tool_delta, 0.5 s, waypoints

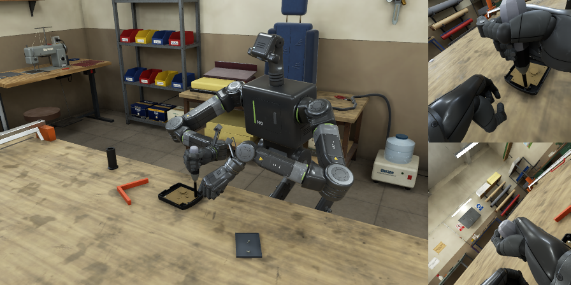R -75 546 1115, 9 -5 -100, -99 -15 -8, 0, tips 36 65 102, 20 37 69, 5 35 70, -9 30 66, -20 29 65. L -19 676 1112, -10 97 24, 93 0 38, 3, tips 17 -34 107, 18 -60 108, 6 -43 74, -10 -40 66, -21 -39 60. Base. Camera 734, -1 39 92, 100 2 0

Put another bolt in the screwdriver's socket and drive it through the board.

R487499498499501501500t498505498i501508485m499507487r499512484l497511481 L500499500500500500499t500500500i500501500m500500500r500500500l500500500 B500500500
